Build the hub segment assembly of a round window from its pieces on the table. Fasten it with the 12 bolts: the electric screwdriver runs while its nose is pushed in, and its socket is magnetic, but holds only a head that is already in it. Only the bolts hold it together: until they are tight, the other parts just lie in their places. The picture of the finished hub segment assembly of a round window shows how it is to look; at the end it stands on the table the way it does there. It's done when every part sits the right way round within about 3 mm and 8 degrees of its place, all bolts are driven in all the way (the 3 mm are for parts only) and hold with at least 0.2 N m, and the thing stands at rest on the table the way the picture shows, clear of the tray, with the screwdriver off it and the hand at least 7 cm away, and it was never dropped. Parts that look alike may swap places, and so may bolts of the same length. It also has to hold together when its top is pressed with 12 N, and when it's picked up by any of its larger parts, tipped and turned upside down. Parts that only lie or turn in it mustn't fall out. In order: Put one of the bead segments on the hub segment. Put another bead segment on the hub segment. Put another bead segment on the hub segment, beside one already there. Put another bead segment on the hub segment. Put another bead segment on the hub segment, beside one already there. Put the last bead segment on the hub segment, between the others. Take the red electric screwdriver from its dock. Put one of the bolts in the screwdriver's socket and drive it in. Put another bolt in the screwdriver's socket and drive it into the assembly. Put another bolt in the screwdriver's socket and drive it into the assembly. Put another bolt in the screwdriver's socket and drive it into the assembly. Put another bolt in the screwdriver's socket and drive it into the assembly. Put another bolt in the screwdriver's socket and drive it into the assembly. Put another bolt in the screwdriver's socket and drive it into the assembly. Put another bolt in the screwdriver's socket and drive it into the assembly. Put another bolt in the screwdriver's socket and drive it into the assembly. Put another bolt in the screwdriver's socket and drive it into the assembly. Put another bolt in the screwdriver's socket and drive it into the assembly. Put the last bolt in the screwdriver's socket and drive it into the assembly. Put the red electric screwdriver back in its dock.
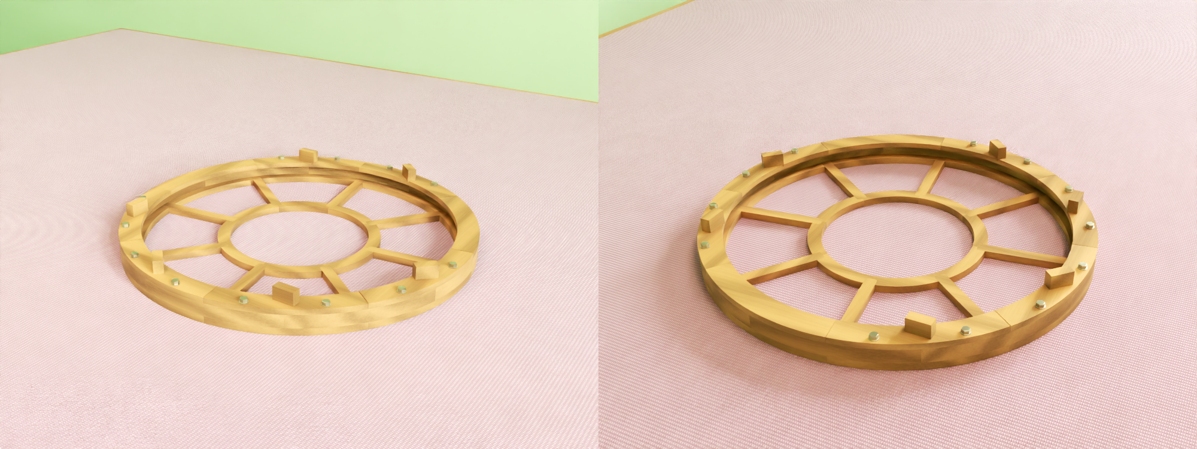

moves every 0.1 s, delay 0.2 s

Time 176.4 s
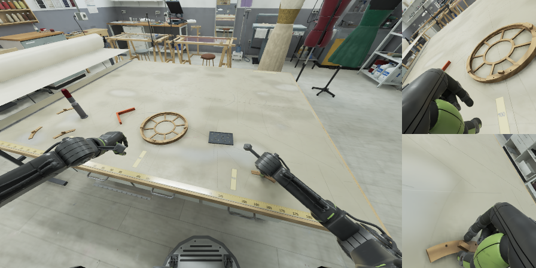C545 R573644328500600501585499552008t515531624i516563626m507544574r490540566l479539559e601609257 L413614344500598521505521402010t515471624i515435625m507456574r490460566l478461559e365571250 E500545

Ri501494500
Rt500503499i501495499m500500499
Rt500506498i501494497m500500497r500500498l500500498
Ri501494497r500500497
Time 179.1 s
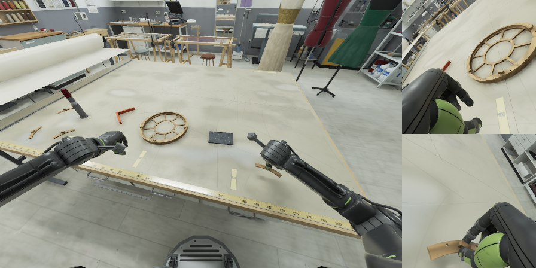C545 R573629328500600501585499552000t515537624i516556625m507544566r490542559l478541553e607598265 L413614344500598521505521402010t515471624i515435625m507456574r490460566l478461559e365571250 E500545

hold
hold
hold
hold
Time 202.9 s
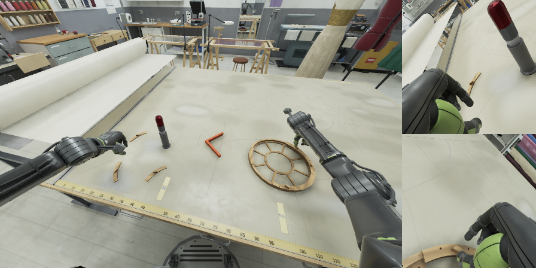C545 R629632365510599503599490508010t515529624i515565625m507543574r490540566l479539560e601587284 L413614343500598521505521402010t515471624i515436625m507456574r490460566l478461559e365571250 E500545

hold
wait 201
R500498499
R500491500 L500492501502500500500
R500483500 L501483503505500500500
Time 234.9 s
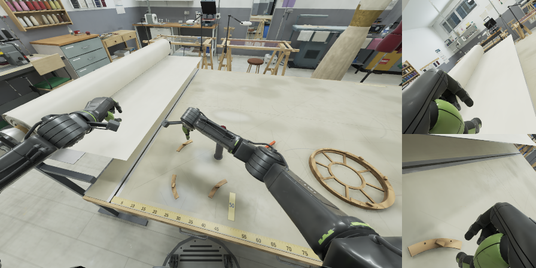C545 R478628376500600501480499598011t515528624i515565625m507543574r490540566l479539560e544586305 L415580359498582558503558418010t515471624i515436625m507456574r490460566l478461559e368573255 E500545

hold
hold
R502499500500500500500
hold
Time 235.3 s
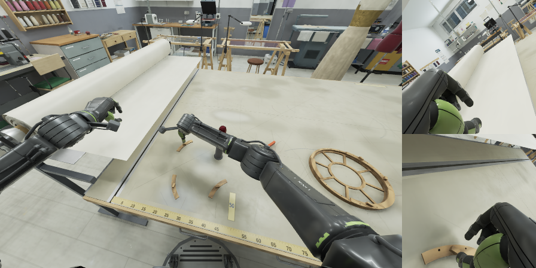C545 R473634376499600501475498597011t515528624i515565625m507543574r490540566l479539560e541584305 L415580359498582558503558418010t515471624i515436625m507456574r490460566l478461559e368573255 E500545

R501498499
hold
hold
hold
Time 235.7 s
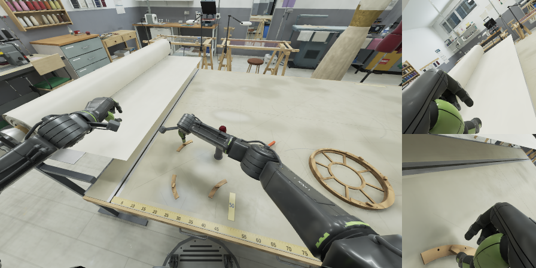C545 R473634377500600501475499597011t515528624i515565625m507543574r490540566l479539560e541584305 L415580359499582558503558418010t515471624i515436625m507456574r490460566l478461559e368573255 E500545

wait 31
R501502499t500502500i500498500
R502512500t500506499i500494499m500500498r500501498l500500498e497499500
R502520501m500500497r500500497e496498500
R502518500t499500500i500499500m500500499r500500499l501500500
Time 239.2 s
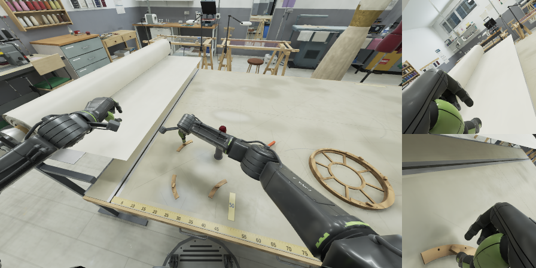C545 R473635377500600501475499597010t515529624i515565625m507543574r490540566l479539560e541584305 L415580359498582558503558418010t515471624i515436625m507456574r490460566l478461559e368573255 E500545

R502512499t500498501i500502501m500500502r500500502l500500501e497500500
R501506499t500497501
R501502499l500500501e497496501
R500502498
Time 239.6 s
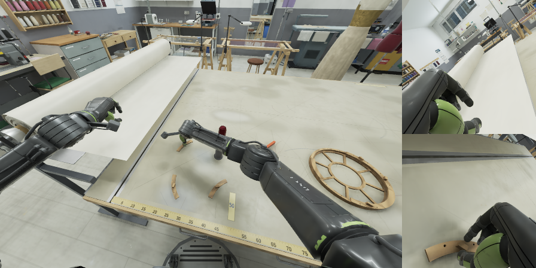C545 R474643377500600501475499597007t515531624i515563626m507543574r490540566l479539559e540584305 L415580359498582558503558418010t515471624i515436625m507456574r490460566l478461559e368573255 E500545

R500501499
hold
R501499499
Rt500506500i500494500
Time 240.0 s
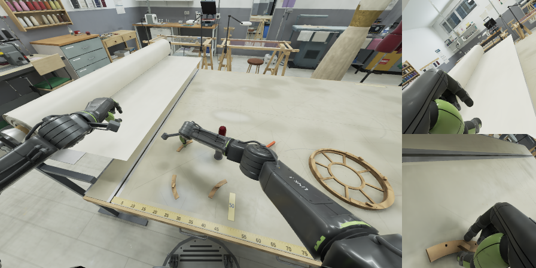C545 R473644377500600501475499597008t515530625i515563626m507543575r490540566l479539560e539584305 L415580359498582558503558418010t515471624i515436625m507456574r490460566l478461559e368573255 E500545

hold
Rt500506500i501493500
Rt500501500i501497499
Rt500505498i501493497m500500498r500500499l500500499
Rt500506498i501492497m500500497r500500497l500500497
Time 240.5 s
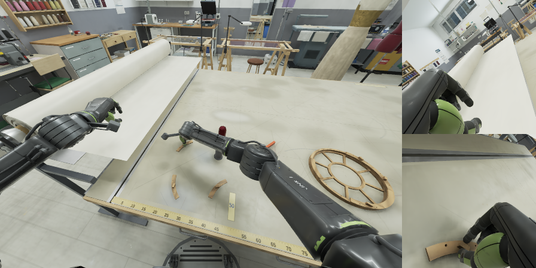C545 R473644377500600501475499597002t515534625i515559627m507543575r490540566l479539560e539584305 L415580359498582558503558418010t515471624i515436625m507456574r490460566l478461559e368573255 E500545

Ri501493498m500500497
Rm500500497r500500497
R501497499m500500497r500500497l501501498e499496502
R501492499t501506498m500500497l501501498
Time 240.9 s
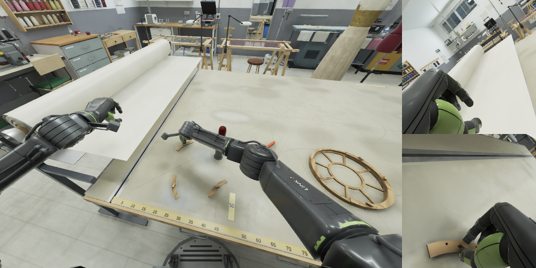C545 R474644377500600501475499597000t515536624i516555625m507543572r490540564l479539557e539584305 L415580359498582558503558418010t515471624i515436625m507456574r490460566l478461559e368573255 E500545

R500483500m500500497r500501497l500501498e503487506
R501473500m500500497l500501498
R502472499r500501498e505483507
R501482499
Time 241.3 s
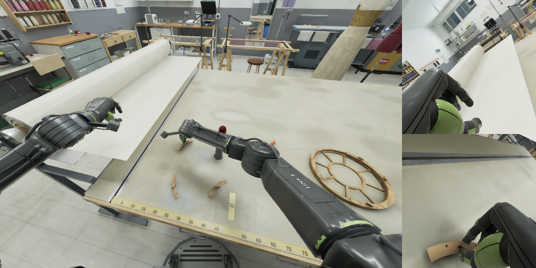C545 R473639377500600502475498597000t515536624i516555625m507544568r490541560l479540555e542578308 L415580359499582558503558418010t515471624i515436625m507456574r490460566l478461559e368573255 E500545

hold
hold
hold
hold
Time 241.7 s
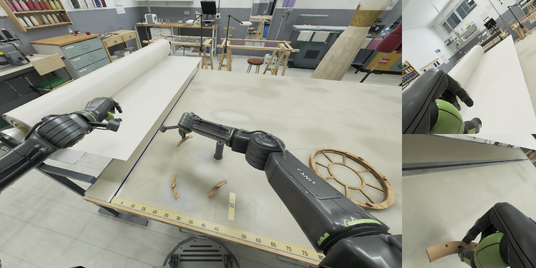C545 R474633377500600501475499597000t515536624i516555625m507544567r490542559l479541553e542576309 L415580359498582558503558418010t515471624i515436625m507456574r490460566l478461559e368573255 E500545

hold
hold
hold
Rt502505499
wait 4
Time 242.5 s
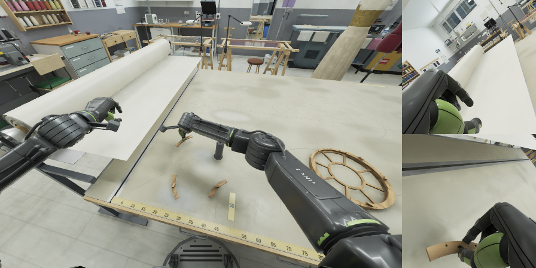C545 R473633377500600501475499597000t515536624i516555625m507544567r490542559l479541553e542576309 L415580359498582558503558418010t515471624i515436625m507456574r490460566l478461559e368573255 E500545

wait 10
R501492499
R501480499
R501478499
R502489499
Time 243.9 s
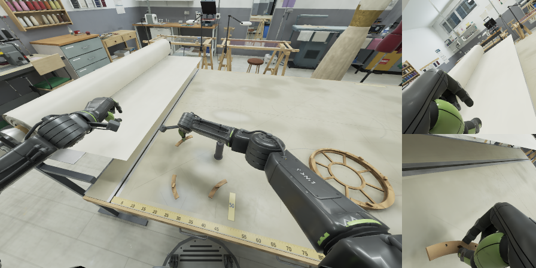C545 R473632377500600501475499597000t515536624i516555625m507544567r490542559l479541553e543575309 L415580359498582558503558418010t515471624i515436625m507456574r490460566l478461559e368573255 E500545

hold
R501499499
hold
hold
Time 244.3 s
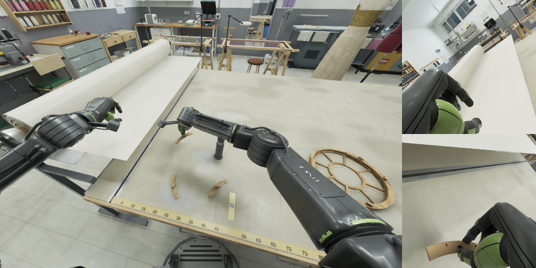C545 R474627377500600501475499597000t515536624i516555625m507544567r490542559l479541553e544573310 L415580359498582558503558418010t515471624i515436625m507456574r490460566l478461559e368573255 E500545

B500498500
B499489499
B497477498
B496469497
R506498498500500501500 B497472497
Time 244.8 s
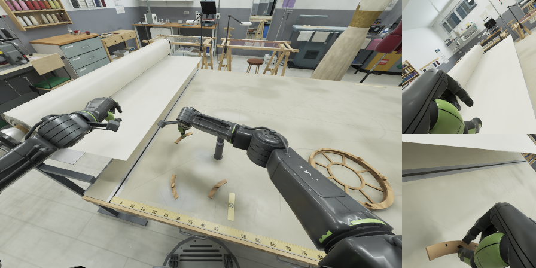C545 R474627377500600501475499597000t515536624i516555625m507544567r490542559l479541553e545573309 L416580359499582558503558418010t515471624i515436625m507456574r490460566l478461559e369573255 E500545

B499485498
R495500499
hold
hold
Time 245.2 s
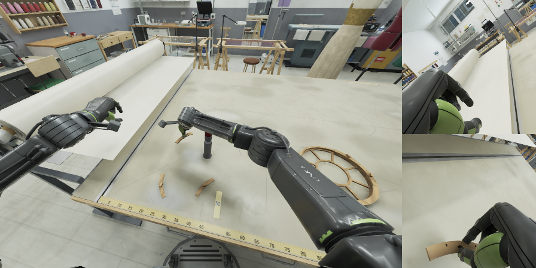C545 R472626378498600501475498597000t515536624i516555625m507544567r490542559l479541553e540573310 L415579359498582558502558419010t515471624i515436625m507456574r490460566l478461559e364573256 E500545

hold
hold
hold
hold
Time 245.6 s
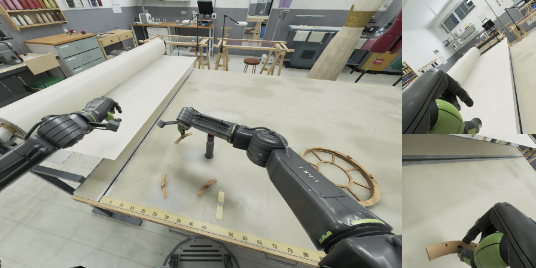C545 R474627377500600501475499597000t515536624i516555625m507544567r490542559l479541553e545573309 L416580359499582558503558418010t515471624i515436625m507456574r490460566l478461559e369573255 E500545

hold
hold
hold
hold
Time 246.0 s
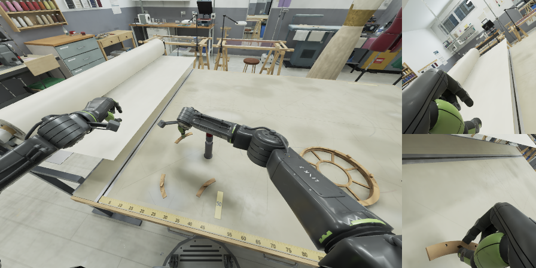C545 R473627377499600501475499597000t515536624i516555625m507544567r490542559l479541553e543573309 L415580359498582558503558418010t515471624i515436625m507456574r490460566l478461559e367573255 E500545

hold
hold
hold
hold
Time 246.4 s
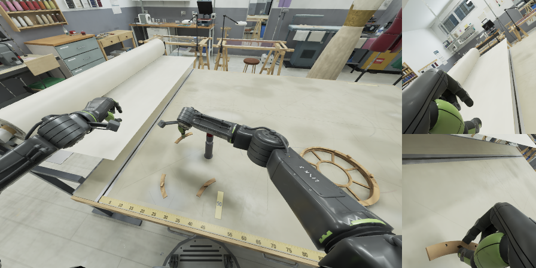C545 R474627377499600501475499597000t515536624i516555625m507544567r490542559l479541553e544573310 L415580359498582558503558418010t515471624i515436625m507456574r490460566l478461559e368573255 E500545

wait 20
R503497499
R509490498
R516481497
R525472497500501501500
R532464497500502501500
